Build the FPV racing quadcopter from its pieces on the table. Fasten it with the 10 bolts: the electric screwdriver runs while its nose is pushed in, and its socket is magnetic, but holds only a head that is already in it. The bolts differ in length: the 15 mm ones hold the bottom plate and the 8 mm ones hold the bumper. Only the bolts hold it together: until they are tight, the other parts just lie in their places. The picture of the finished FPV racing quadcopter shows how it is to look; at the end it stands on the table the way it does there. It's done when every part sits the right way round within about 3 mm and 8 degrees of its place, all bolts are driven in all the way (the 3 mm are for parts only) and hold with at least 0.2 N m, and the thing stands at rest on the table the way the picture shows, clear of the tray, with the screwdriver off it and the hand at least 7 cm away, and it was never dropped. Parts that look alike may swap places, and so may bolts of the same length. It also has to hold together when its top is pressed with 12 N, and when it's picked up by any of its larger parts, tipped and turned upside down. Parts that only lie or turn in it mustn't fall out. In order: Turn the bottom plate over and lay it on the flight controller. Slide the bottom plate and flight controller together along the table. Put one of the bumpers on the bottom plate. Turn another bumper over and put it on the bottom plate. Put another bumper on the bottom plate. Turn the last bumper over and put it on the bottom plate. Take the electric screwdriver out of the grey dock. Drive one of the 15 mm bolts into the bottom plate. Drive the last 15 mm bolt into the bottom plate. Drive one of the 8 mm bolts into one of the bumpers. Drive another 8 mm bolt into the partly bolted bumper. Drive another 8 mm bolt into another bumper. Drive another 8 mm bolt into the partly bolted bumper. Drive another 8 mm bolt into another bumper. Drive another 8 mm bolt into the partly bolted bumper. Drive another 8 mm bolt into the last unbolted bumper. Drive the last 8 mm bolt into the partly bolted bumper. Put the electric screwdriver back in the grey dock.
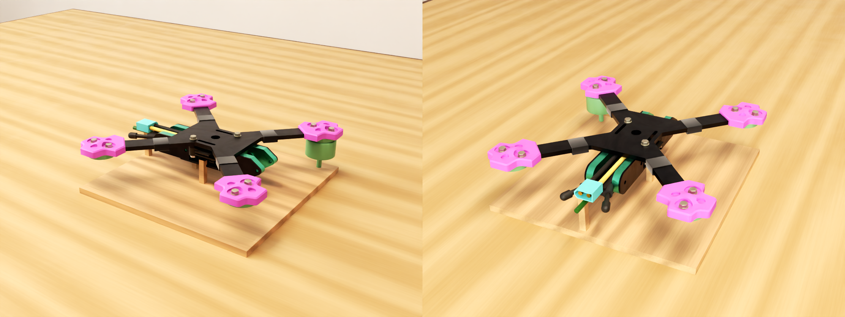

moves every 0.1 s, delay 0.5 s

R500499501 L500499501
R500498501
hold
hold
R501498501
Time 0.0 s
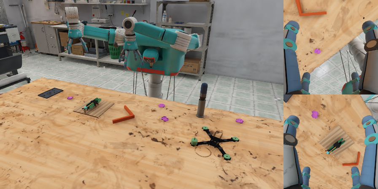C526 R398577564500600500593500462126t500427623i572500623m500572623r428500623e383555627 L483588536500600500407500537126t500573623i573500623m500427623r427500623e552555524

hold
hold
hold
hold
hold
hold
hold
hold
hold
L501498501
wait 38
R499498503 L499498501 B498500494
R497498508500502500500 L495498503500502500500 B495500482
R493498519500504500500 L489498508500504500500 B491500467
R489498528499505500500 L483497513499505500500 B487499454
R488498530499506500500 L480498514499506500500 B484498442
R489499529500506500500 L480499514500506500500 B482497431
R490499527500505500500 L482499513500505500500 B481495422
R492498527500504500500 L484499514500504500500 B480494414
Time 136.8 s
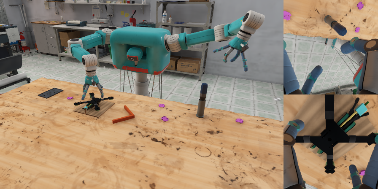C526 R425639529499600500408499540109t500439623i597500608m500561624r407500611e388579590 L609576496471595513423484438048t500530611i596500608m500469611r405500609e619550557

Rt500508500m500488500
Rt500508500m500488500
Rt500508500m500489500
Rt500508500m500494500
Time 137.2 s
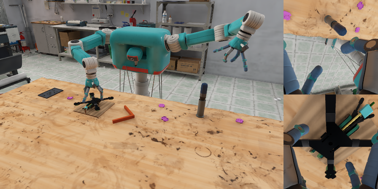C526 R425642528500600500408500540092t500445623i596500608m500551623r407500612e388580590 L609576496471595513423484438048t500530611i596500608m500469611r405500609e619550557

Rt500511500m500496500
Rt500503500m500497499
Rt500504499i499500501m500491498r497500498
Rt500508498i496500503m500485495r499500500
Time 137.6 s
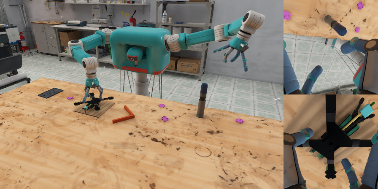C526 R425642528500600500408500540070t500454623i596500608m500538624r407500612e388580590 L609576496471595513423484438048t500530611i596500608m500469611r405500609e619550557

Rt500513496i494500505m500482493r503500502
Rt500511497m500487495r506500505
Rt500499502i503500497m500512504r497500497
Rr492500493
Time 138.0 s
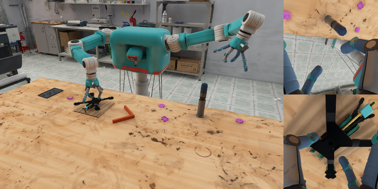C526 R425642528500600500408500540053t500464623i596500608m500531623r407500612e388580590 L609576496471595513423484438048t500530611i596500608m500469611r405500609e619550557

Rr492500493
Rr494500494
Rt500499500r497500497
Rr498500498
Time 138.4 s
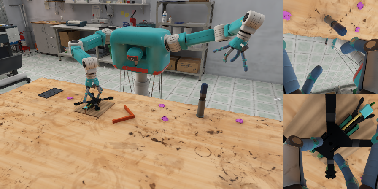C526 R425642528500600500408500540026t500475620i592500612m500514617r411500614e388580590 L609576496471595513423484438048t500530611i596500608m500469611r405500609e619550557

hold
Rr498500498
R501500501r498500498
R501503501r498500498
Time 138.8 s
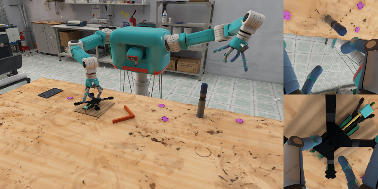C526 R425642528500600500408500540047t500470623i596500609m500530623r407500611e388580590 L609576496471595513423484438048t500530611i596500608m500469611r405500609e619550557

R500507501r496500496
R500509501
R500509501
R500507500
R500506500
R501504501
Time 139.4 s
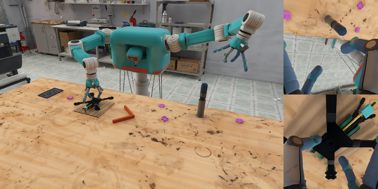C526 R425643528500600500408500540048t500469623i596500608m500531623r408500612e388581590 L609576496471595513423484438048t500530611i596500608m500469611r405500609e619550557

R502501505
R503499509
R504499514
R506499518
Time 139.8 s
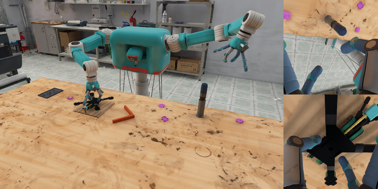C526 R425647528500600500408500540048t500469623i596500608m500531623r408500612e389583590 L609576496471595513423484438048t500530611i596500608m500469611r405500609e619550557

R508499521
R508498522
R508498522
R507498522
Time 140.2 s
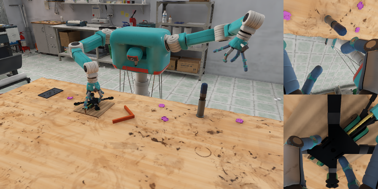C526 R426648530500600501408500540048t500469623i596500608m500531623r408500612e388584591 L609576496471595513423484438048t500530611i596500608m500469611r405500609e619550557

R508498521
R507497521m500498499
R507497521
R507498522
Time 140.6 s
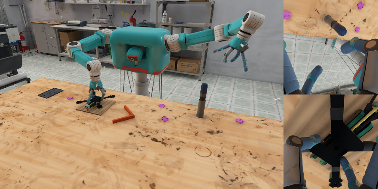C526 R428649538500600500408500540051t500468623i596500608m500532624r408500612e384584594 L609576496471595513423484438048t500530611i596500608m500469611r405500609e619550557

R507498522t500501500
R507499522t500504499i500500501m500494499r497500497
R507500521t500509498i498500502m500488497r499500499
R507499520t500513496i495500504m500483495r502500501
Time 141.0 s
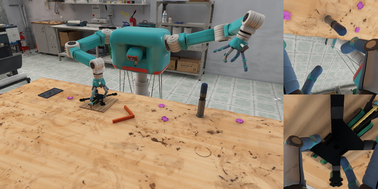C526 R431648546500600500408500540051t500468623i596500608m500532624r408500612e380584597 L609576496471595513423484438048t500530611i596500608m500469611r405500609e619550557

R505499515i495500504r504500503
R503498508t500507498i495500504m500491498r504500503
R501497501t500503500i495500504m500496500
R500497496t500498501i495500504m500503501r498500498
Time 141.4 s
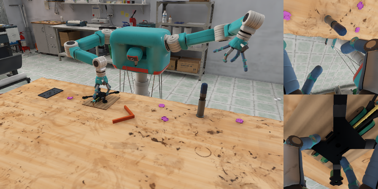C526 R434648555500600500408500540051t500467623i596500608m500532623r408500612e377584599 L609576496471595513423484438048t500530611i596500608m500469611r405500609e619550557

R499493494i497500502r494500495
R499487494i502500499m500501501r492500494
R500480496t500498501i509500493m500502501r488500490
R501476498t500497500m500504500
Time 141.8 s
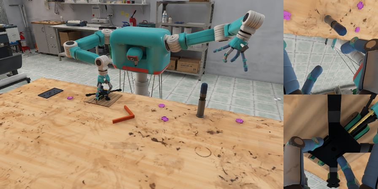C526 R436648561500600500408500540037t500474622i591500612m500525622r414500617e376584600 L609576496471595513423484438048t500530611i596500608m500469611r405500609e619550557

R501478500t500497500m500503500r493500494
R500483501r498500498
R500490501r497500497
R500495500r499500499
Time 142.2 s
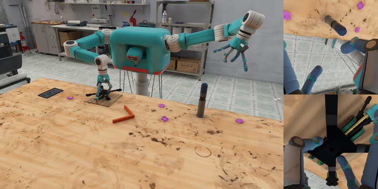C526 R436646559500600501408500540041t500473623i588500615m500527623r413500616e377583600 L609576496471595513423484438048t500530611i596500608m500469611r405500609e619550557

hold
hold
hold
hold
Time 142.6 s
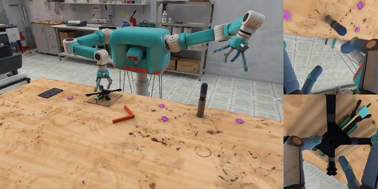C526 R436637559500600500408500540047t500469623i596500609m500530623r405500610e376578599 L609576496471595513423484438048t500530611i596500608m500469611r405500609e619550557

hold
hold
hold
hold
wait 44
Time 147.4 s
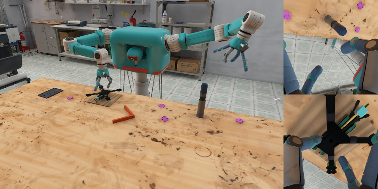C526 R436637558500600500408500540048t500469623i596500609m500530623r404500609e376578599 L609576496471595513423484438048t500530611i596500608m500469611r405500609e619550557

hold
Rt500497501m500504501
Rt500487503m500516503
Rt500469503m500530503
Rt500464500m500533500
Rt500472497m500529497
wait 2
Rt500497499
hold
Rt500499500
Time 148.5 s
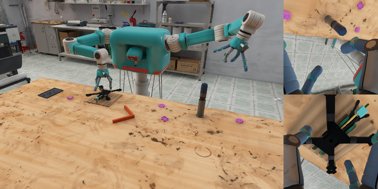C526 R436637558500600500408500540110t500437626i596500609m500560626r404500609e376578599 L609576496471595513423484438048t500530611i596500608m500469611r405500609e619550557

hold
hold
hold
hold
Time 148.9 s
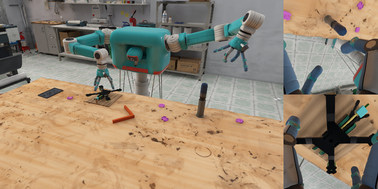C526 R436637558500600500408500540126t500428623i596500609m500572624r404500609e376578599 L609576496471595513423484438048t500530611i596500608m500469611r405500609e619550557

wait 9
R498498501500499500500t500506500m500495500 L501500501500499499500
R490499501500497500500t500512500m500488500 L504507500500497498500
R479499501500494500500t500512500 L508515499501494497500
R464499501499490500500t500510499m500490499 L512526499502489496500
R452499502499487500500t500507499m500490499 L515535498502485494500
R446499502500485500500t500505500m500490500 L518541497502482493500
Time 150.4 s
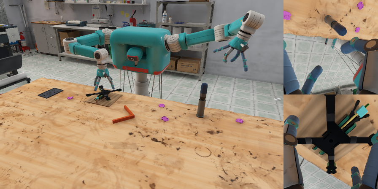C526 R436637558500600500408500540126t500428623i596500609m500571624r404500609e376578599 L609576496471595513423485438048t500530611i596500608m500469611r405500609e620550557

R445499501500484500500t500505500m500489500 L518544496501481493500
R445499501500483500500t500506500m500488499 L519545496501481493500
R445501502500483500500t500507500m500489497 L519545496501481493500
R445506502500484500500t500508500m500488493 L519545497501481493500
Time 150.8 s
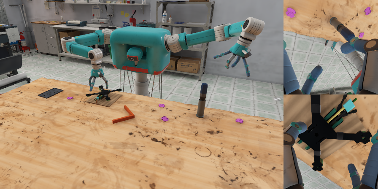C526 R421637559500600500404500527101t500442623i596500609m500557623r404500609e368577608 L614588495475596511433491426048t500530611i596500608m500469611r405500609e621549560

R448514501500485501500t500508500m500487489 L519545497500481493500
R455522501500487501500t500508498m500495495 L519545497500481493500
R465526501500490500500t500508495m500496495 L518545496499481493500
R478524501500494500500t500510492m500498497 L518545497499481493500
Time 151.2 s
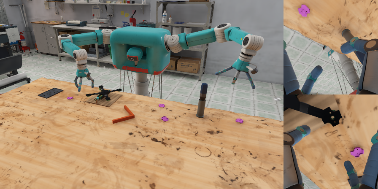C526 R400638559501600500400501506084t500448623i596500609m500545623r404500609e362575618 L621605493482598508453498412048t500530611i596500608m500469611r405500609e622550561

R490517501499497501500t500510490 L518544498499482494500
R497507500t500507497m500496498 L517542497498482495500
Rt500503501i498500502m500492496r503500503 L516537497498484495500
R501498501500500500500t500505501i495500504m500488495r505500504 L513527498498488496500
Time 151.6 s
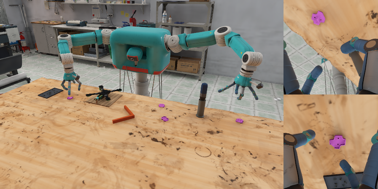C526 R378647559501600501401501484060t500459621i596500609m500533614r404500609e357578627 L630628491491600504483503401048t500530611i596500608m500469611r405500609e622557558

R501498501t500506498i493500505m500489495r505500504 L509517499499492497500
Rt500496499i497500502m500506502r502500502 L504506500
Rt500497497i505500496m500510504r496500496
hold
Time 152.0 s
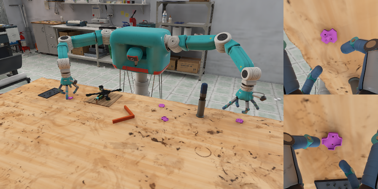C526 R375652559500600500402500481047t500469614i596500609m500530611r404500609e358580628 L637645490497600501507501400048t500530611i596500608m500469611r405500609e622564555

hold
Rt500500499i501500499r498500498
Rr498500498
Rr498500498
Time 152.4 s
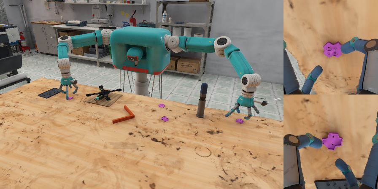C526 R375652560500600500402500481043t500469614i592500612m500526609r407500611e358580628 L640652489501600500517500401048t500530611i596500608m500469611r405500609e621569553

hold
Rr496500496
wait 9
L500500501
L499502500
L498506500
L498510500500500501500
L498513500
L498512500
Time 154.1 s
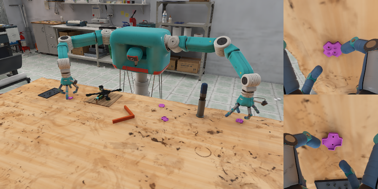C526 R375652560500600500402500481048t500469611i596500609m500531611r408500612e358580628 L640651489501600500517500401048t500530611i596500608m500469611r405500609e621569553

L498510500
L499508500
L500506500
L501504501
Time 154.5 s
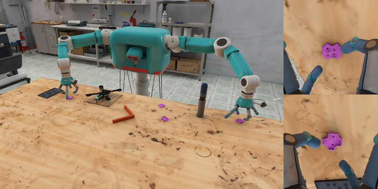C526 R375652560500600500402500481048t500469611i596500609m500531611r408500612e358580628 L639655489500600500517500401048t500530611i596500608m500469611r405500609e621571552

hold
L500500502
L500500501t500501500
hold
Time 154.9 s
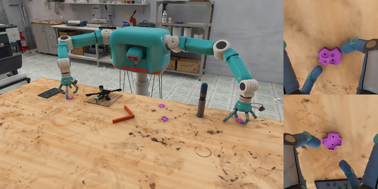C526 R375652560500600500402500481048t500469611i596500609m500531611r408500612e358580628 L638660489500600500517500401048t500530611i596500608m500469611r405500609e620574551

hold
Lm500499501
Lt500498500m500502501r499500499
L500500501t500496500m500504500
L500501501
Lm500505500
Lt500494501m500504501
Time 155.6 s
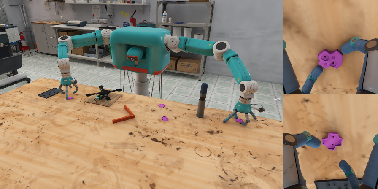C526 R375652560500600500402500481048t500469611i596500609m500531611r408500612e358580628 L638661489500600500517500401048t500531611i596500608m500470611r405500609e620575551

Lm500504501
L500501501t500499500m500501500
Lt500496497i498500502m500509496r500500499
Lt500491494i496500503m500516491r503500502
Lt500488493i495500504m500519489r505500504
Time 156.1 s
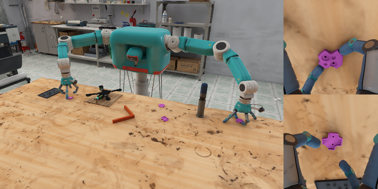C526 R375652560500600500402500481048t500469611i596500609m500531611r408500612e358580628 L638661489500600500517500401041t500528611i596500608m500473610r405500610e620575551

Li495500504r506500505
Lt500488494i495500504r506500505
Lr507500505
Li495500504
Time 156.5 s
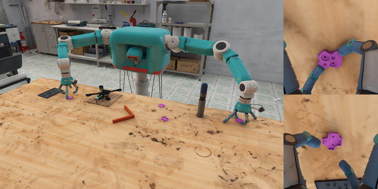C526 R375652560500600500402500481048t500469611i596500609m500531611r408500612e358580628 L638661489500600500517500401037t500525610i595500609m500475610r406500611e620575551

Li495500504
Lr505500504
hold
Li495500504
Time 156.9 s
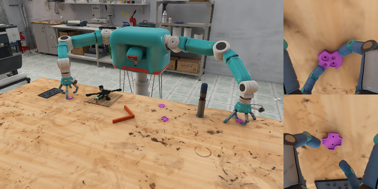C526 R375652560500600500402500481048t500469611i596500609m500531611r408500612e358580628 L638661489500600500517500401036t500525611i593500611m500475610r408500612e620575551

Lr507500505
Lt500487493m500518490r507500505
hold
Lr506500504
hold
Lt500488493
L500499501i495500504
L500495501
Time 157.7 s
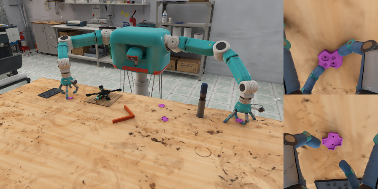C526 R375652560500600500402500481048t500469611i596500609m500531611r408500612e358580628 L638661489500600500517500401036t500525611i592500612m500475610r408500613e620575551

L497488500500501500500
L491477497500503500500i494500504r506500504
L482470493500505500500i496500503r506500504
L470471489500508500500r506500503
L460475487500511500500i497500502r506500503
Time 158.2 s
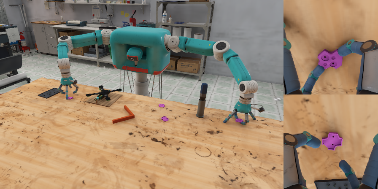C526 R375652560500600500402500481048t500469611i596500609m500531611r408500612e358580628 L638661489500600500517500401036t500525611i592500613m500475610r409500613e620575551

L453481486500513500500i499500501r505500503
L450485485500514500500r505500503
L448488486500514501500
L448489488500514501500r502500501
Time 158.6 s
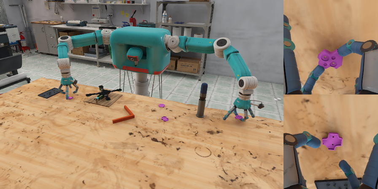C526 R375652560500600500402500481048t500469611i596500609m500531611r408500612e358580628 L634653487500600500512500401036t500525611i586500617m500475610r415500617e621570552

L448491490500515500500
L448492493500515500500
L448494495500516501500
L447494496500516501500
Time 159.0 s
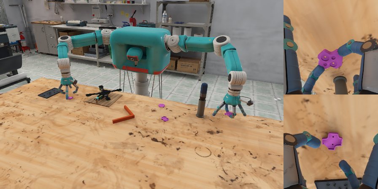C526 R375652560500600500402500481048t500469611i596500609m500531611r408500612e358580628 L615645481500600500494500400036t500525611i584500618m500475610r422500621e618567549

L446494497500516500500
L445494498499516500500
L446495499500516500500
L447496501500516500500
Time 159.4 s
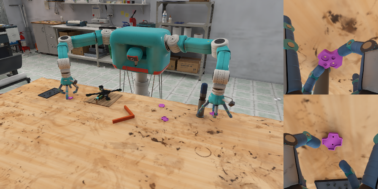C526 R375652560500600500402500481048t500469611i596500609m500531611r408500612e358580628 L592642476500600500473500404036t500525611i584500618m500475610r424500622e613570543

L447497503500516501500
L448498507500516501500e474504485
L448498510500517500500
L448498513499517500500
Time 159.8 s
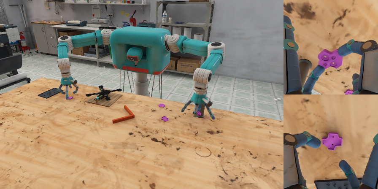C526 R375652560500600500402500481048t500469611i596500609m500531611r408500612e358580628 L566640474500600500448500415036t500525611i584500618m500475610r424500622e603574534

L448499515500516500500
L449498517500516500500
L449498519500517501500
L449498521500517501500
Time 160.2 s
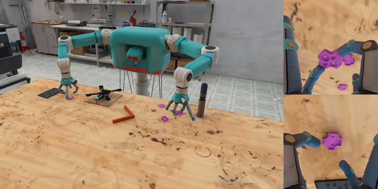C526 R375652559500600500402500481048t500469611i596500609m500531611r408500612e358580628 L543639476499600500429500430036t500525611i584500618m500475610r424500622e591576527

L450499522500516500500
L452499523499516500500
L454500526500516500500
L456499528500516501500
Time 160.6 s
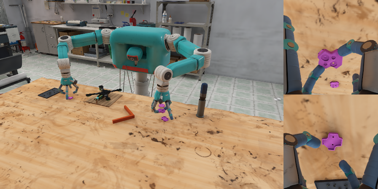C526 R375652560500600500402500481048t500469611i596500609m500531611r408500612e358580628 L520639482500600500413500450036t500525611i584500618m500475610r424500622e578579522

L456498528500516501500
L456499528500516500500
L456500530500515500500
L457500533500515500500
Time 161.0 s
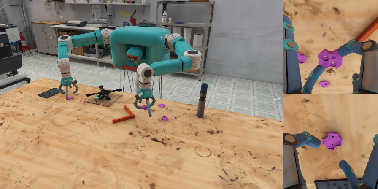C526 R375652559500600500402500481048t500469611i596500609m500531611r408500612e358580628 L501640490500600500405500470036t500525611i584500618m500475610r424500622e567581520

L459499535500515501500
L461499536500515501500
L463499537499515500500
L464498538499514500500m500518490
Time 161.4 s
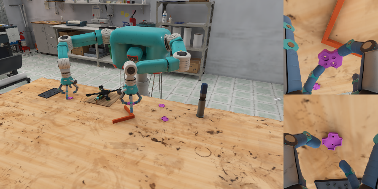C526 R375652559500600500402500481048t500469611i596500609m500531611r408500612e358580628 L481640502499600501400499494036t500525611i584500618m500475610r424500622e552582519

L466497536500513501500
L472497531500511501500
L480497523500508500500
L488498515500505500500
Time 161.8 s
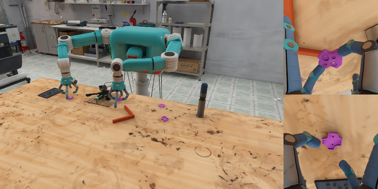C526 R375652559500600500402500481048t500469611i596500609m500531611r408500612e358580628 L461640518499600501402499519036t500525611i584500618m500475610r424500622e532583523

L495499507
hold
L501498501
hold
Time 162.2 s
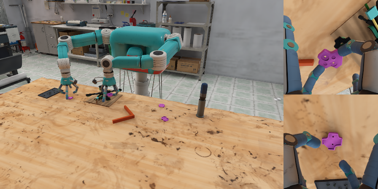C526 R375652560500600500402500481048t500469611i596500609m500531611r408500612e358580628 L449640531499600500406499535036t500525611i584500618m500475610r424500622e522583527

hold
Lt500487492
hold
hold
